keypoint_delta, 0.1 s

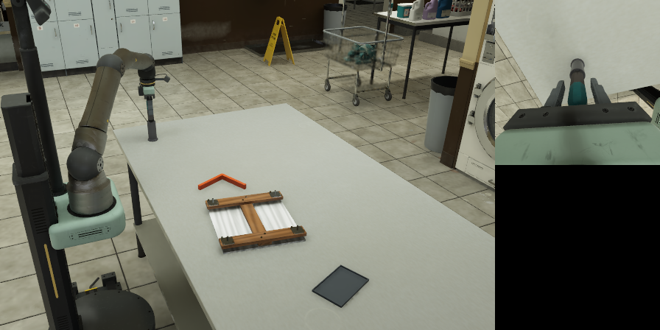R -442 772 2070, 0 100 0, 25 0 -97, 50. Base. Camera 919, 0 45 89, 100 0 0

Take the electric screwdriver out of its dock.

R500500500
